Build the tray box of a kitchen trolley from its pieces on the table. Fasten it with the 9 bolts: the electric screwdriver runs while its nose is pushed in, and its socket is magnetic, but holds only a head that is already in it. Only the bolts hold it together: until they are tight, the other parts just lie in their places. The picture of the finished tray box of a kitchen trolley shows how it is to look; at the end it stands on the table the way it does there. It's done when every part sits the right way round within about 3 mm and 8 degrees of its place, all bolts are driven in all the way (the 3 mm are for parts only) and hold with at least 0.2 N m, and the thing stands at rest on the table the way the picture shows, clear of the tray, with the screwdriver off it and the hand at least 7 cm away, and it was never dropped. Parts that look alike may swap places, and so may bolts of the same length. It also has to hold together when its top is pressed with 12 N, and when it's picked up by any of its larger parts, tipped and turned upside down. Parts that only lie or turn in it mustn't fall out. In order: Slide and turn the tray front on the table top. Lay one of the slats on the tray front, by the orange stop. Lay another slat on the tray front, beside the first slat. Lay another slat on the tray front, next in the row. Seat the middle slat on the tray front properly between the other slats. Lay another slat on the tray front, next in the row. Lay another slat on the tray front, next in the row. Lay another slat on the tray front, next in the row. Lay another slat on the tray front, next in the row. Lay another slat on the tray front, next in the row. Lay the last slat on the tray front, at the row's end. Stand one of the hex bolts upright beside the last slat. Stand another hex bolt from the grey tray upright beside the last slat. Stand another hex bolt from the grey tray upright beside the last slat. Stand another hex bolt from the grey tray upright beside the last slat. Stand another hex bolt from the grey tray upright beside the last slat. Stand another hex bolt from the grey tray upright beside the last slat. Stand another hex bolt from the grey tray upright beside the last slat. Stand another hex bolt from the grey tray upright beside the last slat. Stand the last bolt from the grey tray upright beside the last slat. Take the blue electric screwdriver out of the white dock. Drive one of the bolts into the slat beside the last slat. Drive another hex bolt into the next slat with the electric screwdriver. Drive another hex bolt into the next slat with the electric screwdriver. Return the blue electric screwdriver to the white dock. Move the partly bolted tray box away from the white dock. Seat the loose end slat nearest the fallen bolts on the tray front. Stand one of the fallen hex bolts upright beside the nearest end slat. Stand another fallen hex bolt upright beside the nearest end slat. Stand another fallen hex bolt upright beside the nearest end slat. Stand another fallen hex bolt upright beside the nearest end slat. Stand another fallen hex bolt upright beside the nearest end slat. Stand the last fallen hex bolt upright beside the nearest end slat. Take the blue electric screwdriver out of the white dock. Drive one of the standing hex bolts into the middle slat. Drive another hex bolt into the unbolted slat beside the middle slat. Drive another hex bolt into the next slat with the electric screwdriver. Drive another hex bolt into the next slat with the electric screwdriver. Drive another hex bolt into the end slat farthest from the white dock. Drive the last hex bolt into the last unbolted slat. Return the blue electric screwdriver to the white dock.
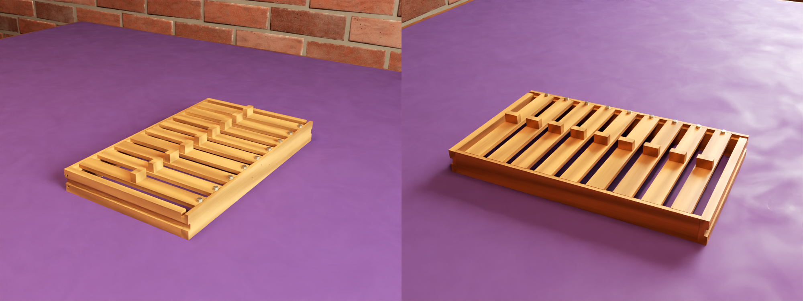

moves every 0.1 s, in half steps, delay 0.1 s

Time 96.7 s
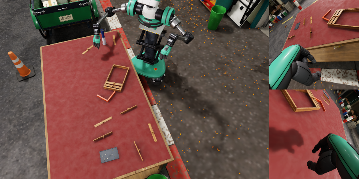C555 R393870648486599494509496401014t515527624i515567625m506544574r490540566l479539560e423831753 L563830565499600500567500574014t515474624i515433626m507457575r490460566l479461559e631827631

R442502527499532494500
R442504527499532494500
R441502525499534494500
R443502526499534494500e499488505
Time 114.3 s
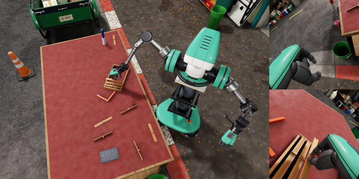C555 R445872537494600501403494522000t516537625i516555626m507545564r490542557l479541552e523769570 L649830362499600500567500574014t515474624i515433626m507457575r490460566l479461559e717826428

R500530512
R500528504
R500522500t500508497
R500514500
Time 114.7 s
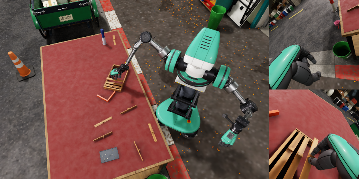C555 R445878541495600501403495524000t516537625i516555626m507545564r490542557l479541552e522772571 L648830362499600500567500574014t515474624i515433626m507457575r490460566l479461559e717827428

hold
hold
Rt501508498
hold
hold
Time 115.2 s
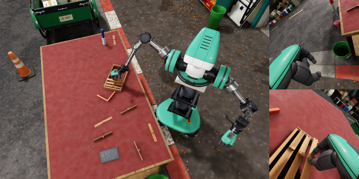C555 R445880541495600501403495524000t515537625i516555626m507545564r490542557l479541552e521774571 L649830362499600500567500574014t515474624i515433626m507457575r490460566l479461559e717826428

hold
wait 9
R500500500499502503500
R497504499499508505500
R495508499500512507500
